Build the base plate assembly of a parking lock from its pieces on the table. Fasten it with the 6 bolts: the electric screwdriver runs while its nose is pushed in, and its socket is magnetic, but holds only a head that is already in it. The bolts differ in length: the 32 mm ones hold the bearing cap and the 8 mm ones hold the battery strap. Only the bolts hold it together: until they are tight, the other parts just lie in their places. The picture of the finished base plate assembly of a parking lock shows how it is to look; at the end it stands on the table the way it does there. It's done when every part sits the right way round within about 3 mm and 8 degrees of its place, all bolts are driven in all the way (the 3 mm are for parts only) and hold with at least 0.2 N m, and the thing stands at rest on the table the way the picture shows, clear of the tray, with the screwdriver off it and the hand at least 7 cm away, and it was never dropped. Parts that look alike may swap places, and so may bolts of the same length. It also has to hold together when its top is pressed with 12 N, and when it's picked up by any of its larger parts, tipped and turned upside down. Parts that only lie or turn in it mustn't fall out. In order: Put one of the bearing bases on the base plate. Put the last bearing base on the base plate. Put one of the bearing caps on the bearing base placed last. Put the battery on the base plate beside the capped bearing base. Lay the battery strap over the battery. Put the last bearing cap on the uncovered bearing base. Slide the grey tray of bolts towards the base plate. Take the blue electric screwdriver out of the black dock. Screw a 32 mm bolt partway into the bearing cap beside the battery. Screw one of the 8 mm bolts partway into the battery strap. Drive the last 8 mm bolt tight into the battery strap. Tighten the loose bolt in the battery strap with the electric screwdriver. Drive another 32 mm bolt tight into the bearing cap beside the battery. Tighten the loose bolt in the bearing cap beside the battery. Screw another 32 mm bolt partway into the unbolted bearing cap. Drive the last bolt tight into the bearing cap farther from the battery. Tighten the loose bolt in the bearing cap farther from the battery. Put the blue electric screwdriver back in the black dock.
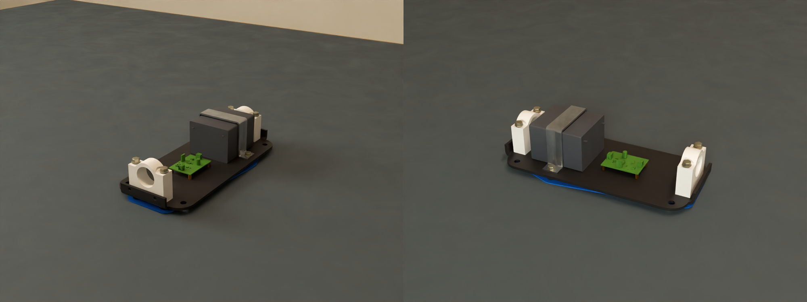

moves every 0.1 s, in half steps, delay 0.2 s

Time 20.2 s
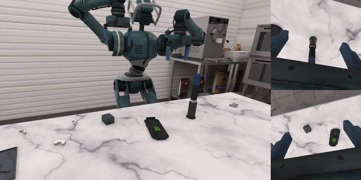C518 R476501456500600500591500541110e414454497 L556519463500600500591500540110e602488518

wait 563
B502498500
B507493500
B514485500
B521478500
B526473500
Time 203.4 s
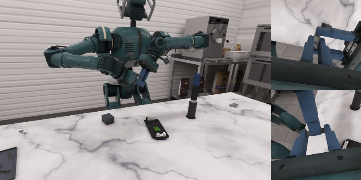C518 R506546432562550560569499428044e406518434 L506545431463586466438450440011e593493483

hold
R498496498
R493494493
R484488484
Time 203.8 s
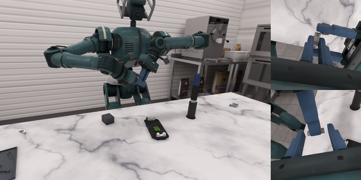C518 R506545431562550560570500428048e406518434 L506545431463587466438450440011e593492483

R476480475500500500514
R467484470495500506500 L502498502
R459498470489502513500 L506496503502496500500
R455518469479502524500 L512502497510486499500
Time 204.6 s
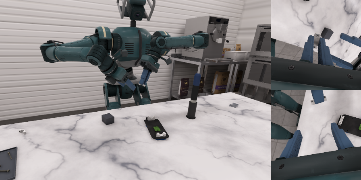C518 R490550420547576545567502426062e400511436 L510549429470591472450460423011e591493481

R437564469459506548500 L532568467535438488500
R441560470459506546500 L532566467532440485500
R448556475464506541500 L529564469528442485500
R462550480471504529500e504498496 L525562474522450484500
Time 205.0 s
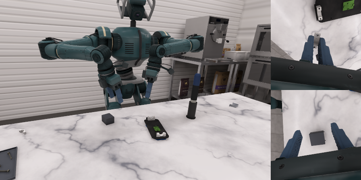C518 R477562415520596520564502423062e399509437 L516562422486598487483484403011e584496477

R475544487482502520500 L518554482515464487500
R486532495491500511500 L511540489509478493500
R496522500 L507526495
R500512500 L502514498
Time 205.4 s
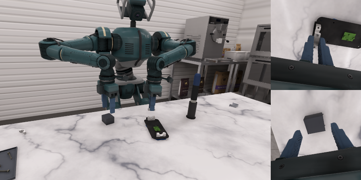C518 R470573411501600501561501421062e399509436 L521574417499600500516500401011e572503472

R500504500 L500506500
hold
hold
hold
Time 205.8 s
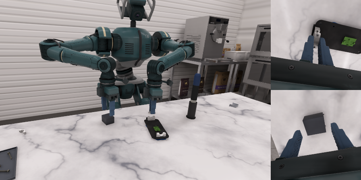C518 R470575411500600501561501421062e400510436 L521577417499600500518500402011e570505472

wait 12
L500504500
L500510500
L500514500
L500514500
L500512500
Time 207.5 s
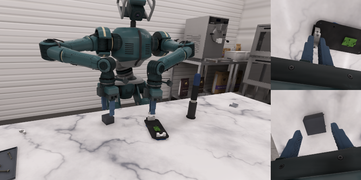C518 R470575411500600501561501421062e400510436 L521578417499600500518500402011e570505472

L500508500
L500506500
L500504500
hold
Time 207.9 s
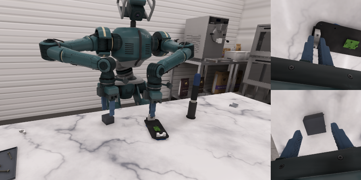C518 R470575411500600501561501421062e400510436 L521581417499600500518500402011e570507472

hold
hold
hold
L500502500
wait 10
L500502500500500500514
L500502500500500500510
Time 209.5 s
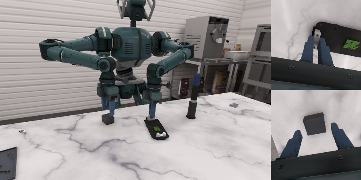C518 R470575411500600501561501421062e400510436 L521581417499600500518500402011e570507472

hold
hold
hold
L500494500
L500484500
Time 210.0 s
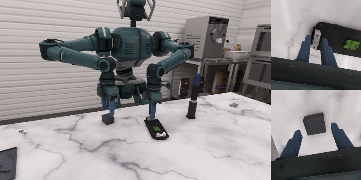C518 R470575411500600501561501421062e400510436 L521581417499600500518500402021e570507472

L500470500
L500458502
L500460502
L500470500
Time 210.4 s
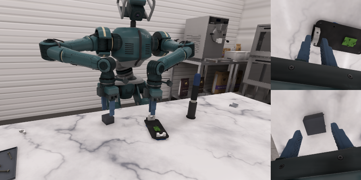C518 R470575411500600501561501421062e400510436 L521577417499600500518500402021e570505472

L500482500
hold
hold
hold
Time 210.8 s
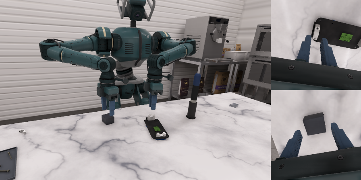C518 R470575411500600501561501421062e400510436 L521571417499600500518500402021e571501472

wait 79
R500502500
R500508500500502500500
R498516502
R498524502
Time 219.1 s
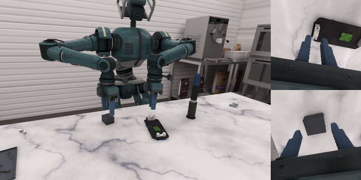C518 R470576411500600501561501421062e400510436 L521571417499600500518500402021e571501472

R498528502500502500500
R500528502
R500526502
R500520502
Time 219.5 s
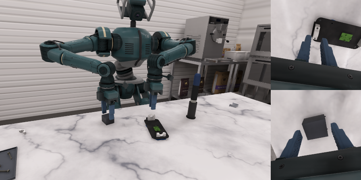C518 R469581411500600501560501420062e400512436 L521571417499600500518500402021e571501472

R500512500
hold
hold
R500500500500500500460
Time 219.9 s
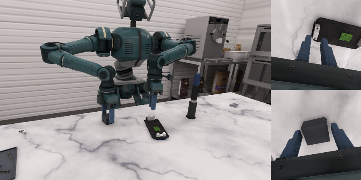C518 R469584412500600501560501420062e400513436 L521571417499600500518500402021e571501472

R500500500500500500460
R500500500500500500460
R500500500500500500460
R500500500500500500490
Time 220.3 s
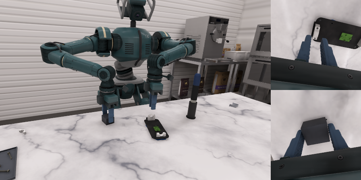C518 R469584412500600501560501420047e400513436 L521571417499600500518500402021e571501472

R500500500500500500490
R500500500500500500490
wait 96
L500500500500500500535
R500494500 L500494504498504502500
R500486500 L499486510495512508500
R504470502500498496500 L500472520490524515500
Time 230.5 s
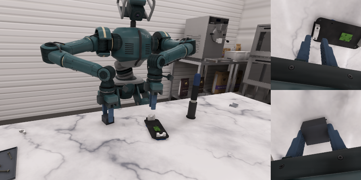C518 R469584412500600501560501420046e400513436 L521571417499600500518500402026e571501472

R511456507503496490500 L499458532483538524500
R527444515508492479500 L500448538477550530500e590486547
R546436523514488465500e483484510 L502444538471556531500
R563434533517482451500 L502446536467556531500e586510561
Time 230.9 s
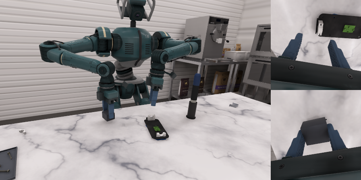C518 R471577413506600503562499422046e398509438 L521563423484598492495491401056e588498479

R572432540520478442500 L505452535463554530500
R578426540519478436500 L507448529459554530500
R580426542517480433500 L509456529455552526500
R580424542515482431500 L511458525449546523500
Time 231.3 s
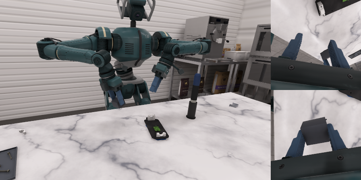C518 R485562420541589518569482430046e394509441 L522551431456587479461460417056e605502493

R576422542513484431500 L512458523447544523500
R574422540509486431500 L514460522443542522500
R575422538507488428500 L514460522440538520500
R569424535507492430500 L516460522438532518500
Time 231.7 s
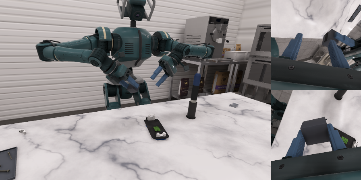C518 R500547428573561532564458435046e393512442 L524543436435569470448430451056e614509505

R561428532506496436500 L516462520436528518500
R548444527505498450500 L518464518432524517500
R530464519503498466500e520538502 L520466516430520517500
R515480510502498480500 L519470512432516515500
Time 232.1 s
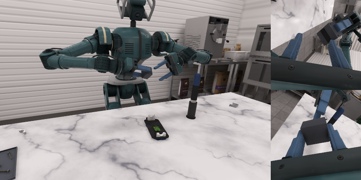C518 R515530435591516539539434436046e396523443 L528534441417542462454411503056e619520520

L513476507436510514500
L502482500451506511500
R500500502 L488486495467504507500
L483492492481502504500
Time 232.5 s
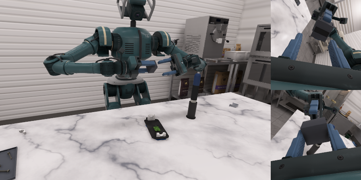C518 R520525438592500540528429436046e399529443 L532527443409508459468423555056e614538532

R500500500 L483498492
L488500495
hold
hold
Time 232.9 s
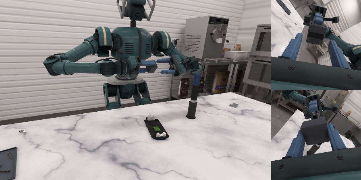C518 R520525438592500540528429436046e399529443 L529525442408500460471429564056e611542530

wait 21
L498500500
L494500499
L488500497
L481500492
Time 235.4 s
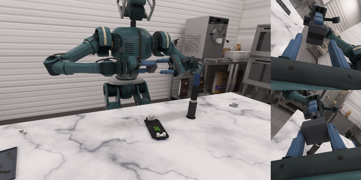C518 R520525438592500540529429436046e399529443 L528525442409501460471429564056e611542529

L473500487
L471500485
L473500487
L479500490
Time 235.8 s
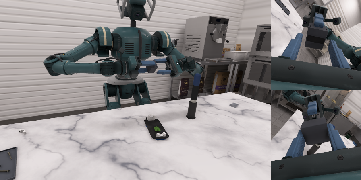C518 R520525438592500540529429436046e399529443 L523525440408501460471429564056e610542526

L487500493
L494502497
hold
hold
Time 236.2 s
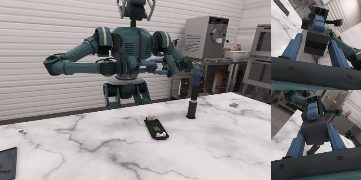C518 R520525438592500540529429436046e399529443 L519525438408500460471429564056e608542522

L500500500500500500460
L500500500500500500460
L500500500500500500460
L500500500500500500490
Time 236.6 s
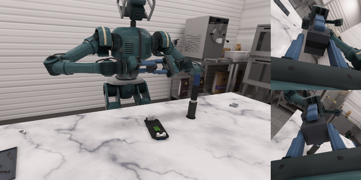C518 R520525438592501540529429436046e399529443 L519525438408500460471429564041e608543522

L500500500500500500490
L500500500500500500490
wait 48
R500500500500500500515
R500500500500500500514
hold
hold
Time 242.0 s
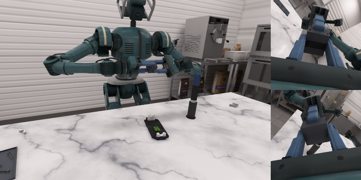C518 R520525438592501540529429436051e399529443 L519525438408500460471429564040e608543522

R496500498
R488500495
R477500490
R465500484
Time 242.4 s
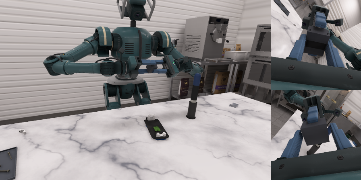C518 R519525438592501540529429436060e399529443 L519525438408501460471429564040e608543522

R458500482501500508500 L502500500
R460498482504502521500 L508502501502500498500
R469496489504504537500 L512512497509500491500
R480494498505504553500 L511528489518498480500
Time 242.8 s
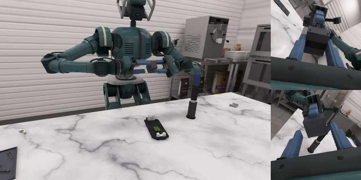C518 R511525434592505540532431435060e393523446 L520525438408501460471429564040e609542522

R486494501508508563500 L507542475529496469500
R486494501507514569500 L502556462540496458500
R486492501505518571500 L499566454547494451500
R486490499503522569500 L499568452548490447500
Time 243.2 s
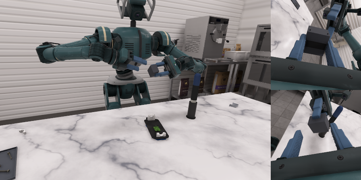C518 R507524434586534537550448431060e392513444 L521531435410519460460426554040e612533518

R484490498501528568500 L501568452546486444500
R482488500499530566500e554440461 L503566454544482444500
R482486500495532564500 L503564454542480444500e425436408
R482484498492534563500e572434467 L504562456538480444500
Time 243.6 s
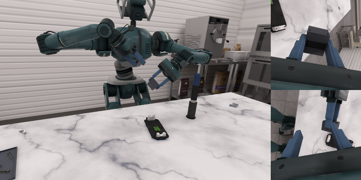C518 R504522434562574526557480421060e399502436 L521546425430565470429434525040e608515498

R480484498488536561500 L504564458538480444500
R482480500484534555500 L504556456534478443500
R484486500487528545500 L502554464527482451500
R488490499491520531500 L501550474518486464500
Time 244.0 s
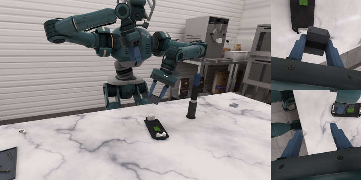C518 R500518433525596510540499408060e414487429 L522560414469594487405468496040e588503479

R494494499494510518500 L499542486512492477500
L499530494505496490500
L498518498
R500500500500500500500
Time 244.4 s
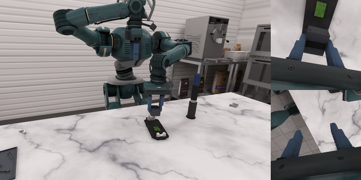C518 R497516433500600500525500403060e425480427 L523572408500600501402500482040e563504470

L500502502
hold
hold
hold
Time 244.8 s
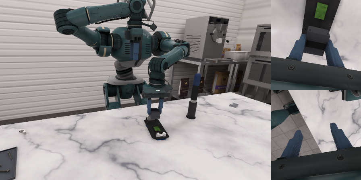C518 R497516433500600500524500403060e425480427 L523573408500600500402500482040e563505470

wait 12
L498504500
L498510500
L500518500
L500522500
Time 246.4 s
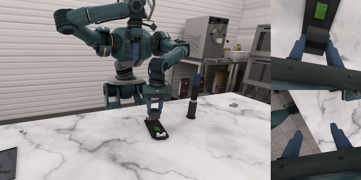C518 R497516433500600500524500403060e425480427 L522574408500600500402500482040e563505470

L500524500
L500526502
L500522502
L500516500
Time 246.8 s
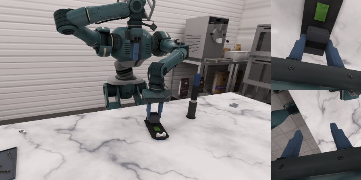C518 R497516433500600500524500403060e425480427 L522580408500600501402500482040e562509470

L500512498
L500508500
L500506500
hold
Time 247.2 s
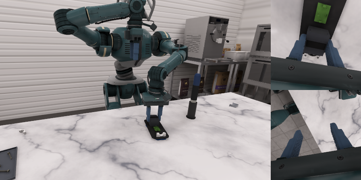C518 R497516433500600500525500403060e425480427 L522583408500600500402500482040e561510470

hold
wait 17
L500502500502500500514
L500502500502500500509
hold
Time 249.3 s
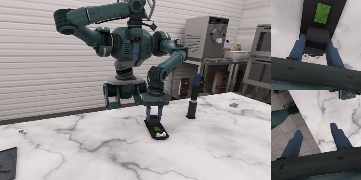C518 R497516433500600500525500403060e425480427 L522583408500600501402501482043e561510470

hold
L500496500
L500488500
L500476500
L500462500
